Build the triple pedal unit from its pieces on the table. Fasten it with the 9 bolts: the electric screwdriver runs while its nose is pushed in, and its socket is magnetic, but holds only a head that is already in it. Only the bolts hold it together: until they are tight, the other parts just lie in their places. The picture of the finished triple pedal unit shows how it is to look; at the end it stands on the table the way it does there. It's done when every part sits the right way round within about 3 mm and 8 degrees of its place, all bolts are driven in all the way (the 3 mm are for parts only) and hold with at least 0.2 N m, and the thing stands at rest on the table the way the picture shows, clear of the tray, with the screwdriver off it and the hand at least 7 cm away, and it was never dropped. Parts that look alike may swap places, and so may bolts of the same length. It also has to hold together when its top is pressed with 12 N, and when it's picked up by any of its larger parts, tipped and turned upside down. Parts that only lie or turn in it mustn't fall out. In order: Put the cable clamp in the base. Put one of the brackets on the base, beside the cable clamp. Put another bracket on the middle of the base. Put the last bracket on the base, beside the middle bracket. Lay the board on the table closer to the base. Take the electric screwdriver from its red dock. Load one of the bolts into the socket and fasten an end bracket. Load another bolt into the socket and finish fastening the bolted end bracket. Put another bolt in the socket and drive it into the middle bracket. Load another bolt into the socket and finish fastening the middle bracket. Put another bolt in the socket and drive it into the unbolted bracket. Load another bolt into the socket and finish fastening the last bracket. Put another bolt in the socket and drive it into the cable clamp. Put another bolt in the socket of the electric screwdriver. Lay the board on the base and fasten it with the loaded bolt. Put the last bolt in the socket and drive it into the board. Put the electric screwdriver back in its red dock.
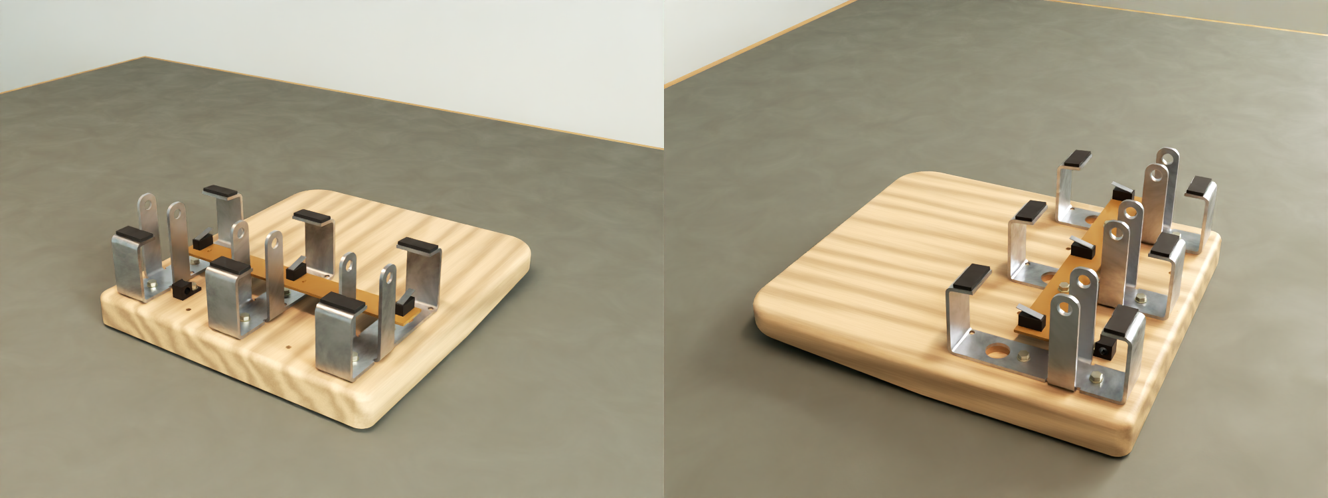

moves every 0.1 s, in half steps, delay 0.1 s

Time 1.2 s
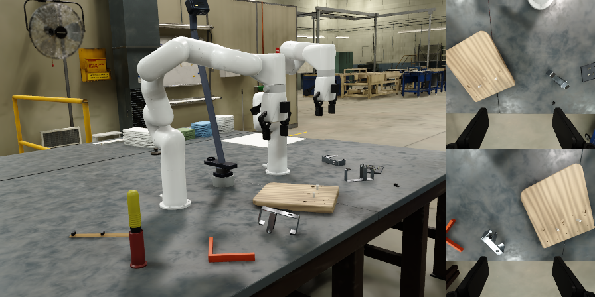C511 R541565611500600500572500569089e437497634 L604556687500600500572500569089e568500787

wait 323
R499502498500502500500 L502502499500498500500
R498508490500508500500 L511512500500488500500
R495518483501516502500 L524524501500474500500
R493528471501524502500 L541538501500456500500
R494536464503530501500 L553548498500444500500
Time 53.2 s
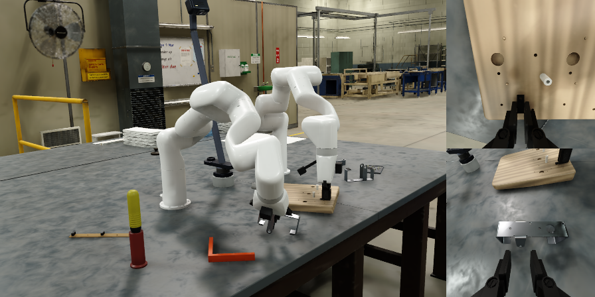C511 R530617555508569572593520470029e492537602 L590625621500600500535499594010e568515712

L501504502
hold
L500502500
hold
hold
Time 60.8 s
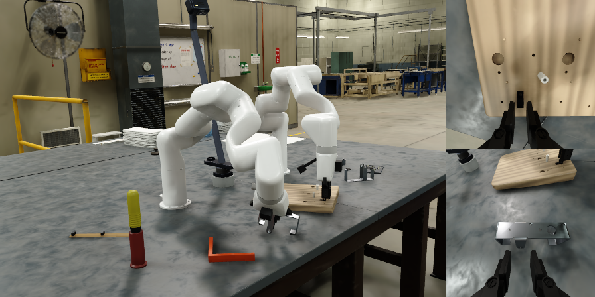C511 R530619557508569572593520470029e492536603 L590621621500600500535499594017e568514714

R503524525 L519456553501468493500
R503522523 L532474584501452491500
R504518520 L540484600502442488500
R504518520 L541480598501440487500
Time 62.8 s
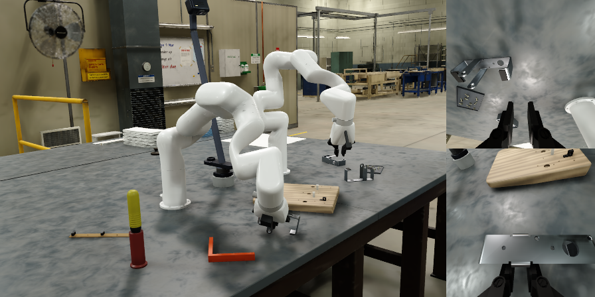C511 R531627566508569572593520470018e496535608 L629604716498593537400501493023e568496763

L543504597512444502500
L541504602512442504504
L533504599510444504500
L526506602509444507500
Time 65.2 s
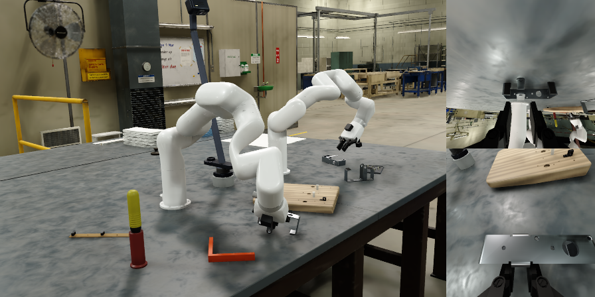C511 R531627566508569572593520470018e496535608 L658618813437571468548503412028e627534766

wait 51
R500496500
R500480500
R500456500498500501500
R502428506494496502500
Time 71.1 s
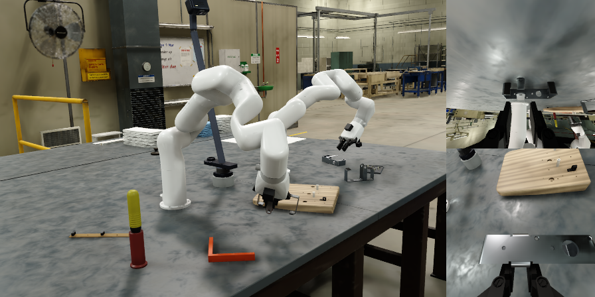C511 R532609570500578562595520474018e493523617 L658618813437571468548503412028e627534766

R505494524446486515500 L500500500
R507508523443488514500
R510514520440490511500e464460594
R507522517440492511500
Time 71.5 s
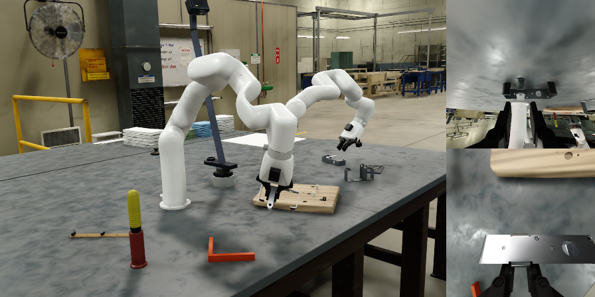C511 R533608575487595528595520476018e487511638 L658618812437571468548503412028e627534766

R507524517440494511500
R503526512441496509500
R503530512441496509500e503514589
R502532510441496509500
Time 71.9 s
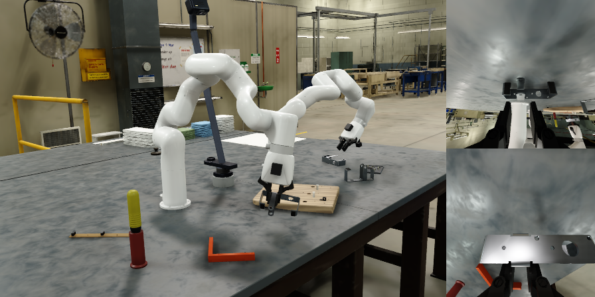C511 R534614578481597486595515471018e482507655 L658618812437571468548503412028e627534766

R506530510441496509500
R504524505443498508500
R506524510449496507500
R503522507461496505500e521578584
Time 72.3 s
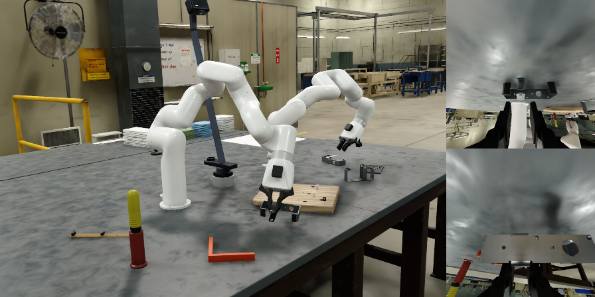C511 R535620580476582448595508469018e487517676 L658618812437571468548503412028e627534766

R500522504473498502500
R499524503486500501500
R501524502
R500520500498500501500
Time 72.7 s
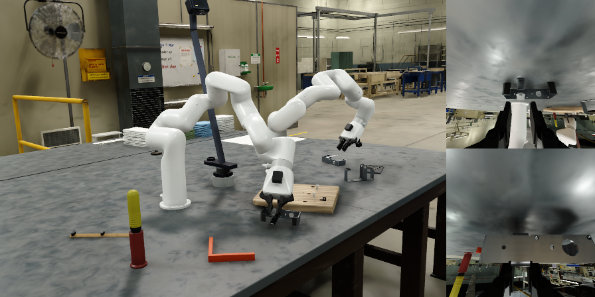C511 R535624581475572435595504469018e490530689 L658618812437571468548503412028e627534766

R501516502
R501512502
R499508498
hold
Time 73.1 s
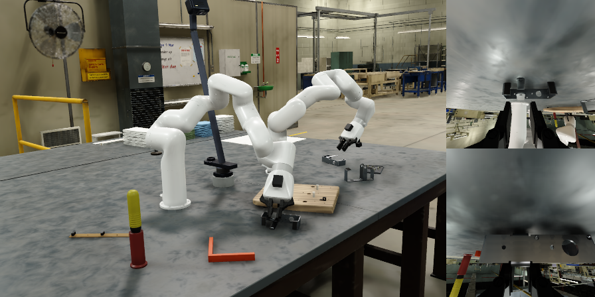C511 R535628581475571434595504469018e492532689 L658618812437571468548503412028e627534766

hold
hold
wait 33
R500500500500500500515
R500500500500500500512
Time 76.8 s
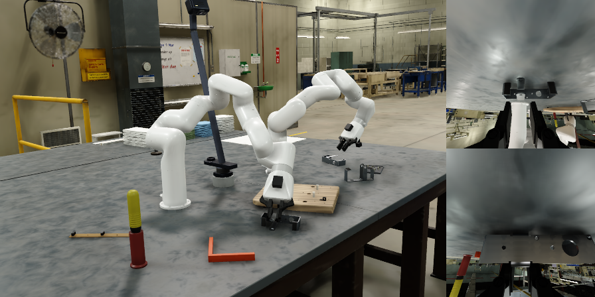C511 R535628581475571434595504469018e492532689 L658618812437571468548503412028e627534766

hold
hold
R501498504
R504488511
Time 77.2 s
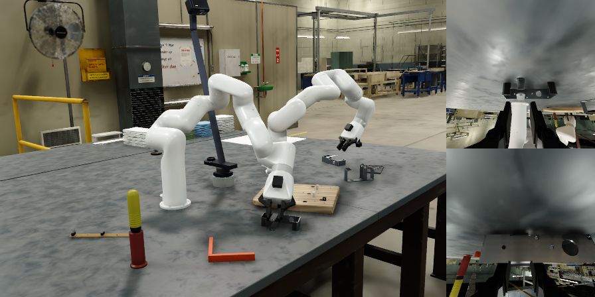C511 R535628581475571434595504469030e492532689 L658618812437571468548503412028e627534766

R508476520
R510466524
R510456526
R508440520500504500500
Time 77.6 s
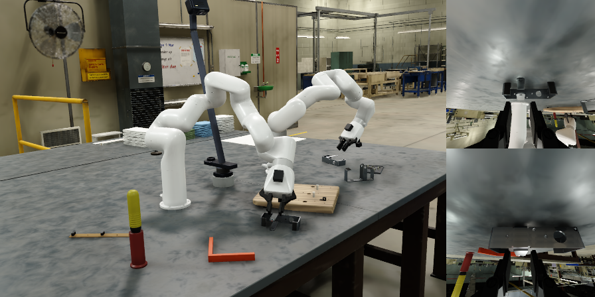C511 R537623585476571434595504469030e489530691 L658618812437571468548503412028e627534766

R501434513501510497500e471480507
R481474497503532492500
R464526486505554485500
R453562480506568483500
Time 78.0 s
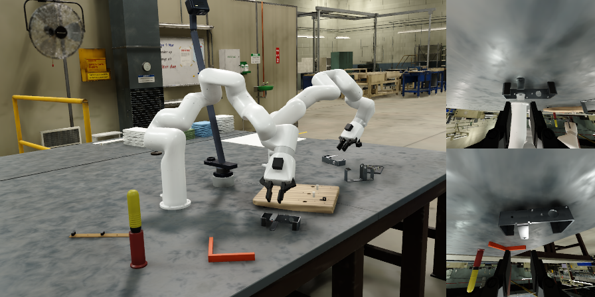C511 R535615586469573440589501455030e484526692 L658618812437571468548503412028e627534766

R456570481508570482500e559526455
R459568484506570483500
R464564491504570483500
R449578501506572489500
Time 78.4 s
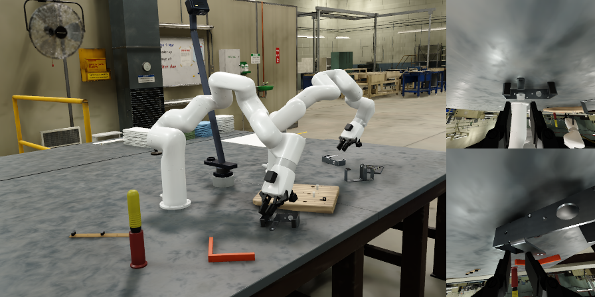C511 R529625582456581461556490418030e495530683 L658618812437571468548503412028e627534766

R442586512510572494500e546530447
R442594521512572497500
R504494494498488501500e495496509
hold
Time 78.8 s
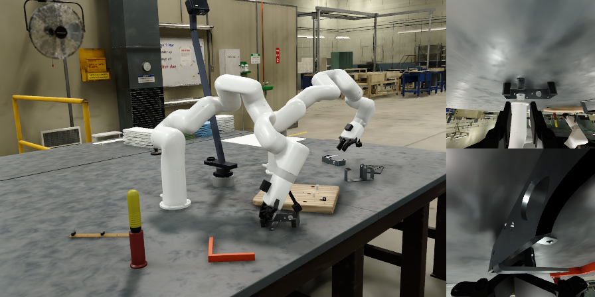C511 R524633582451586487512492401029e503533672 L658618812437571468548504412028e627534766

hold
hold
L500500500
hold
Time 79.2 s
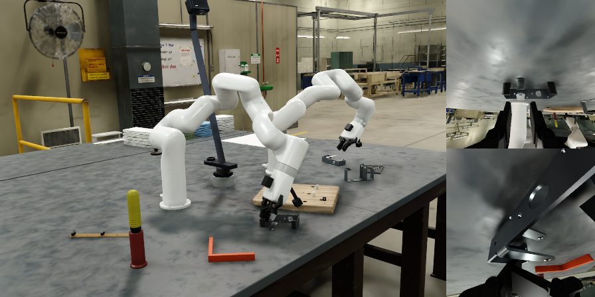C511 R527628581454585476530489405020e500531676 L658618812437571468548503412028e627534766

hold
L500500500
hold
R498502501500500500497
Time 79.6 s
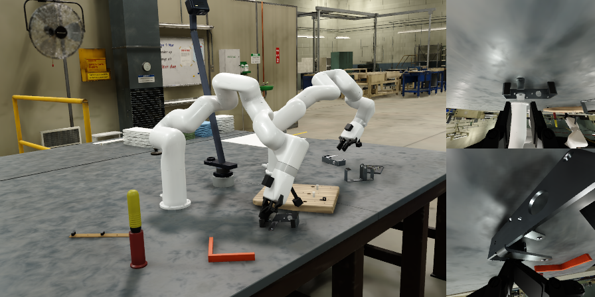C511 R527628581454585475530489405020e500531676 L658618812437571468548503412028e627534766

hold
hold
hold
hold
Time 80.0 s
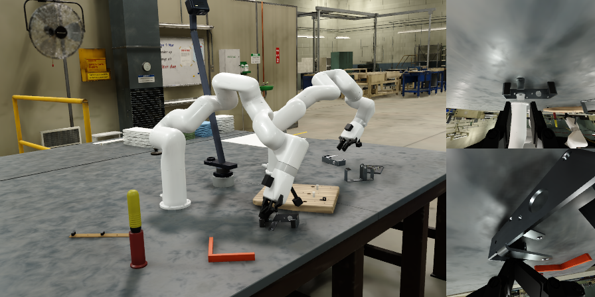C511 R527627581454585475530489405021e500531676 L658618812437571468548503412028e627534766

hold
hold
hold
hold
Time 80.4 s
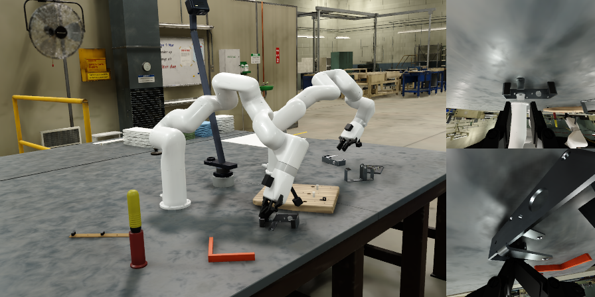C511 R527627581454585475530489405021e500531676 L658618812437571468548503412028e627534766

hold
hold
hold
hold
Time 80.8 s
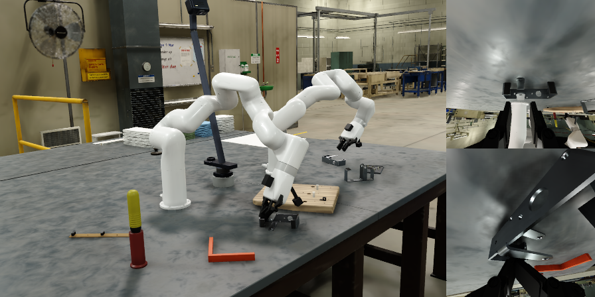C511 R527627581454585475530489405021e500531676 L658618812437571468548503412028e627534766

hold
hold
hold
hold
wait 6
